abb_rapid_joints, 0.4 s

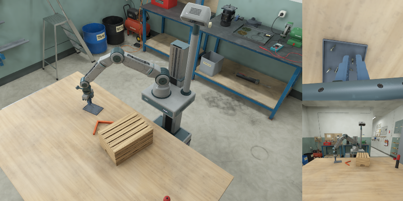R joints 48 55 3 82 -4 43 -159, 478 -430 33, 0 0 -100, -90 -44 0, 13. Torso joints 507. Base. Camera 1187 841 1351, -56 -47 -68, -66 75 2
MoveAbsJ [47.7,54.8,3.1,82.0,-4.1,43.3,-159.0], vmax, fine, tool0;
g_MoveTo 13.0;
Set_torso [506.6];
Set_base [0.0,0.0,0.0];

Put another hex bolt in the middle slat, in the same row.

MoveAbsJ [47.7,56.3,3.1,81.8,-4.3,41.7,-158.8], vmax, fine, tool0;
Set_base [0.1,0.0,0.0];
